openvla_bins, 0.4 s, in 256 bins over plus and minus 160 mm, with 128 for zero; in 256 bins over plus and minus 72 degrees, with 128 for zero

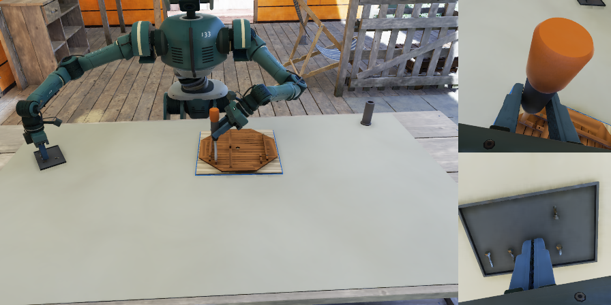R -736 13 1405, 1 84 55, 61 43 -66, 2. L -50 -74 1266, -77 61 19, -22 -54 81, 29. Base. Camera 793, -1 -83 -55

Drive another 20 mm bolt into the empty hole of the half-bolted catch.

128 128 128 128 128 128 0 128 128 128 128 128 128 0 128 128 128
